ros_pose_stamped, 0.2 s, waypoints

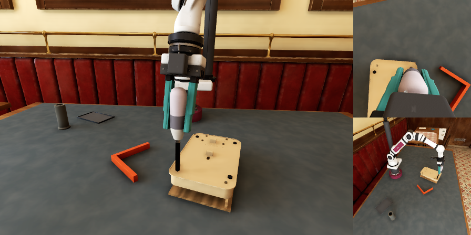R 533 -7 180, 23 -7 -97, -30 -95 0, 33. Camera 898 12 334, -93 -5 -35, -6 100 1
pose: {position: {x: 0.5326, y: -0.0068, z: 0.1801}, orientation: {x: 0.981, y: -0.152, z: 0.121, w: 0.018}}
gripper: {position: 0.0332}

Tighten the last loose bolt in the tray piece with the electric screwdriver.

pose: {position: {x: 0.5335, y: -0.0066, z: 0.1781}, orientation: {x: 0.981, y: -0.152, z: 0.123, w: 0.015}}
gripper: {position: 0.0000}
